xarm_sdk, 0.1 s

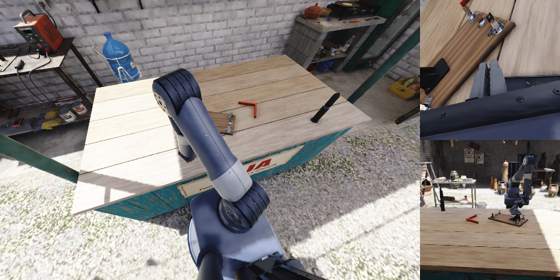R 455 -32 811, 52 -73 -45, -85 -46 -24, 5. Base. Camera 9 132 1469, 54 -18 -82, -31 -95 0
arm.set_servo_cartesian([454.6, -31.9, 810.8, -151.3, -59.4, -86.8])
arm.set_gripper_position(40)
base.move(0.0, 0.0, 0.0)

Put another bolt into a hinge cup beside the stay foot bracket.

arm.set_servo_cartesian([462.4, -39.1, 815.7, -142.6, -55.0, -100.5])
arm.set_gripper_position(1)
